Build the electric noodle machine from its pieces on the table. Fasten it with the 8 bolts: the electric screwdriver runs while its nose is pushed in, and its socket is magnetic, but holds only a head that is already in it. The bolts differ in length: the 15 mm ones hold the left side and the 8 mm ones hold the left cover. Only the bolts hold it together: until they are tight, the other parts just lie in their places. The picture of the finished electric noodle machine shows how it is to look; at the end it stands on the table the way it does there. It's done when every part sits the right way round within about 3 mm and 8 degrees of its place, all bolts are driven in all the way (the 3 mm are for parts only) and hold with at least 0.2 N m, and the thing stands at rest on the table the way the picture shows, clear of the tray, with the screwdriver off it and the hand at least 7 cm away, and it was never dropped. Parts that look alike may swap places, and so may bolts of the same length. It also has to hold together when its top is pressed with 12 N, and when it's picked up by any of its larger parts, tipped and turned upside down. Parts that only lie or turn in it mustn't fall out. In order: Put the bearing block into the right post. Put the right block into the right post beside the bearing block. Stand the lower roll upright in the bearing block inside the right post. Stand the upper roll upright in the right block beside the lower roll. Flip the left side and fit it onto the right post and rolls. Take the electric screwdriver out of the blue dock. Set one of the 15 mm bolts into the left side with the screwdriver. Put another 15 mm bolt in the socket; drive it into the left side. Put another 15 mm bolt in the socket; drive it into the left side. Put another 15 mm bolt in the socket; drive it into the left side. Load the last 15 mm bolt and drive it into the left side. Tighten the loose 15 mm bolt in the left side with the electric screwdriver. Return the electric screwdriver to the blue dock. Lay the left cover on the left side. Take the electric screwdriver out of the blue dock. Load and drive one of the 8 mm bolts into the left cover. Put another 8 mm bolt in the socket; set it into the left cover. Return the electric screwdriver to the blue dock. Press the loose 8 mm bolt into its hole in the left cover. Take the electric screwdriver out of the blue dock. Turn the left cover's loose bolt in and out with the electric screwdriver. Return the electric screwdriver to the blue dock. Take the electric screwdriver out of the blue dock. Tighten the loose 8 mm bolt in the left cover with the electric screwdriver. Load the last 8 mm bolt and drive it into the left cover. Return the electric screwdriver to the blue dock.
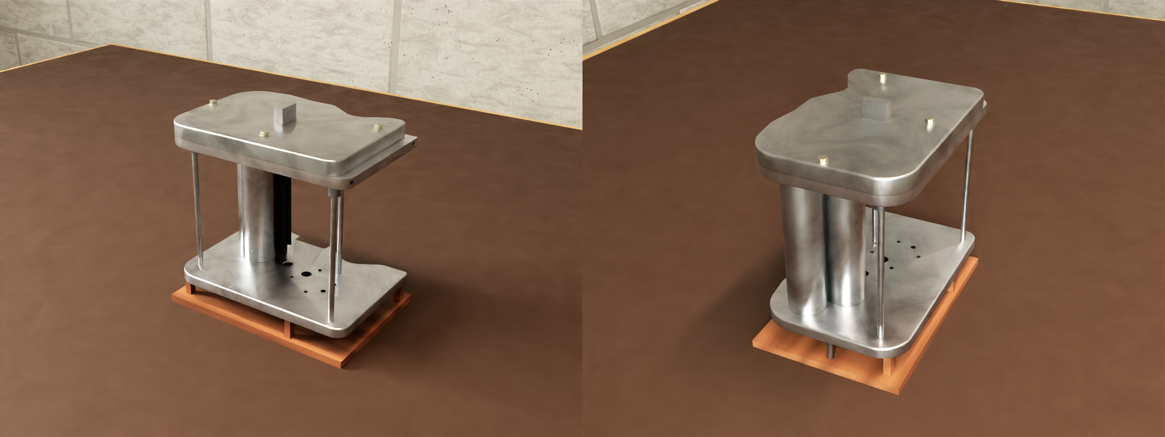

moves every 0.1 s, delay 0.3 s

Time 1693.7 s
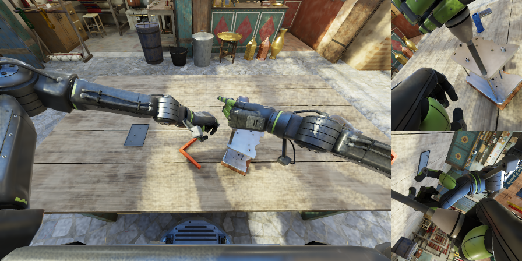C550 R529578336483527595402501482000t515543622i521549625m504544621r488547622l473589609e628571264 L513610332521598495423514438004t517467607i518439608m507457574r490460566l479461560e414540307 E500550

hold
hold
hold
R500503500
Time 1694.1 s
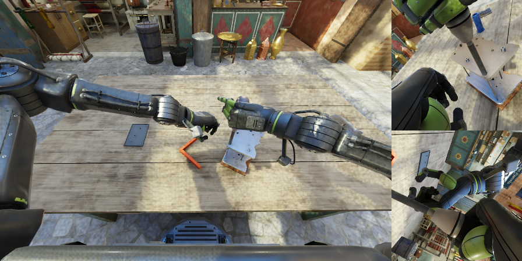C550 R529578336483527595402501482000t515543622i521549625m504544621r488547622l473589609e628571264 L513610332521598495423514438004t517467607i518439608m507457574r490460566l479461560e414540307 E500550

hold
hold
R500503499499501500500
R501503498498501499500
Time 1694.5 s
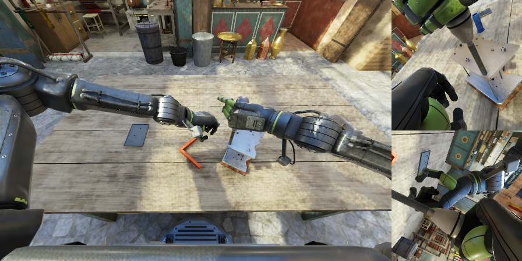C550 R529578336483527595402501482000t515543622i521549625m504544621r488547622l473589609e628571264 L513610332521598495423514438004t517467607i518439608m507457574r490460566l479461560e414540307 E500550

R501503498498500499500
R500504498498500500500t507522490
R500504498497500500500
R500504498497500499500
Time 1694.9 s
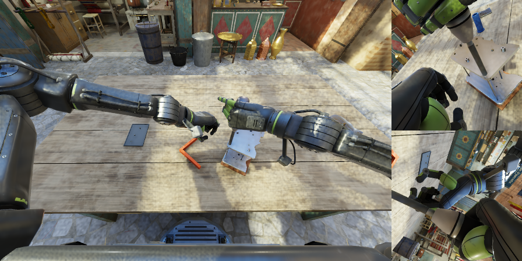C550 R529578336484529594401501483000t515543622i521549625m504544621r488547622l473589609e628570264 L513610332521598495423514438004t517467607i518439608m507457574r490460566l479461560e414540307 E500550

R501504497
R500504496497501499500t507522491
hold
R500504497496500499500
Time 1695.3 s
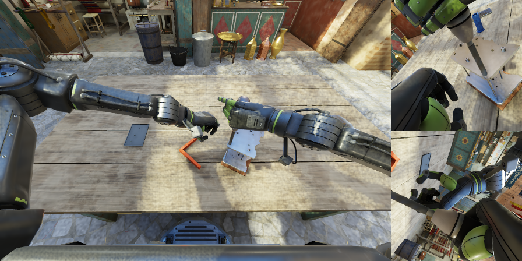C550 R529578336483531594402501482000t515543622i521549625m504544621r488547622l473589609e628570264 L513610332521598495423514438004t517467607i518439608m507457574r490460566l479461560e414540307 E500550

R500505496496500499500
hold
R500505495
R500505495
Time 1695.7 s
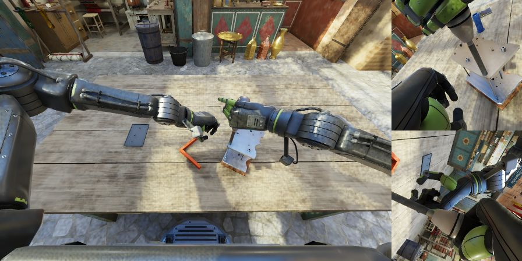C550 R530578335484533593402501482000t515542622i521549625m504544621r488547622l473589609e628569264 L514610332521598495423514438004t517467607i518439608m507457574r490460566l479461560e414540307 E500550

hold
R499505496
R499506496496500499500
hold
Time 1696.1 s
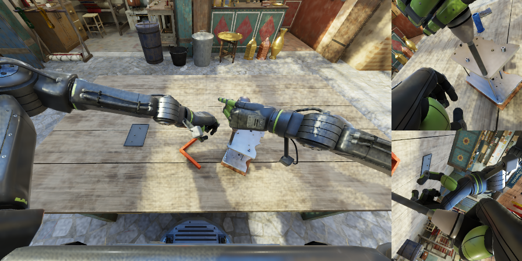C550 R530579335484532593402501483000t515542622i521549625m504544621r488547622l473589609e628569264 L514610332521598495423514438004t517467607i518439608m507457574r490460566l479461560e414540307 E500550

hold
hold
R500506496
hold
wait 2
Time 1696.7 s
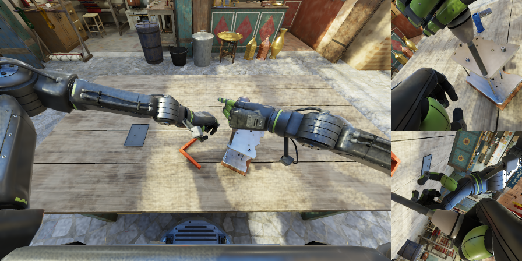C550 R530579335484533593402501482000t515542622i521549625m504544621r488547622l473589609e628569264 L514610332521598495423514438004t517467607i518439608m507457574r490460566l479461560e414540307 E500550

hold
R499505496499501500500
R499503497501500500500
R499500498502500500500t507523490
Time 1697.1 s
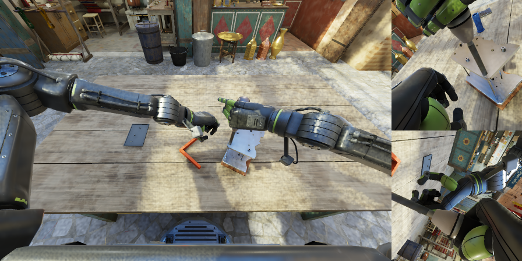C550 R530579335484533593402501482000t515542622i521549625m504544621r488547622l472589609e628569264 L514610332521598495423514438004t517467607i518439608m507457574r490460566l479461560e414540307 E500550

R500498499502500501500
hold
R500501499500500500500
R499501499
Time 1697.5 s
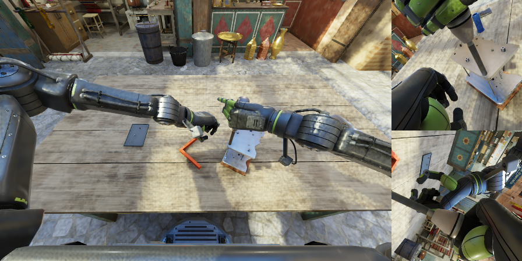C550 R529578335484530594402501482000t515542622i521549625m504544621r488547622l472589609e628570264 L514610332521598495423514438004t517467607i518439608m507457574r490460566l479461560e414540307 E500550

hold
hold
hold
hold
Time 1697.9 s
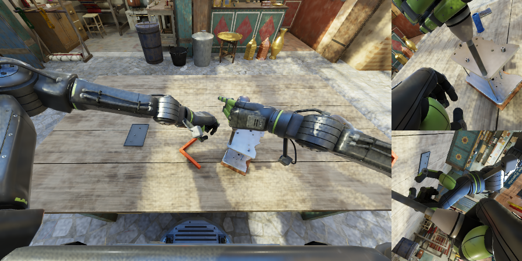C550 R529577336483529594402501482000t515543622i521549625m504544621r488547622l472589609e628570264 L513610332521598495423514438004t517467607i518439608m507457574r490460566l479461560e414540307 E500550

hold
hold
hold
hold
hold
hold
hold
Ri497473485
hold
hold
Rt507522491i497473485
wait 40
Rt506522491
hold
hold
hold
hold
hold
hold
hold
hold
hold
hold
hold
hold
hold
hold
hold
R500501499
R500500499
R500496499
R500492499
R499484499t506522490
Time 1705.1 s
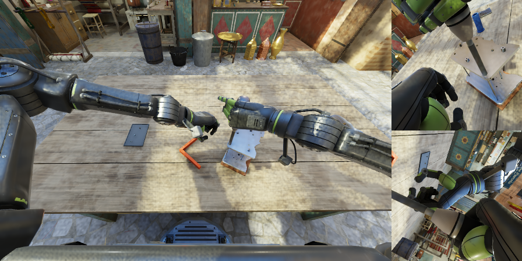C550 R529577336483529594402501482000t515542622i521549625m504544621r488547622l472589609e628570264 L513610332521598495423514438004t517467607i518439608m507457574r490460566l479461560e414540307 E500550

R499477497i497473485
R499474497
R499475498t506522491
R498479500t506521491
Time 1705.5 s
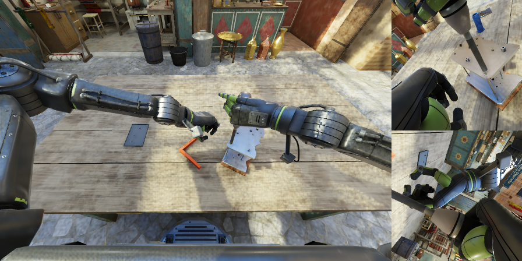C550 R529573335483529594402501482000t515543622i521549625m504544621r488547622l473589609e628569264 L513610332521598495423514438004t517467607i518439608m507457574r490460566l479461560e414540307 E500550

R498485500
R499492499
R499496498
hold
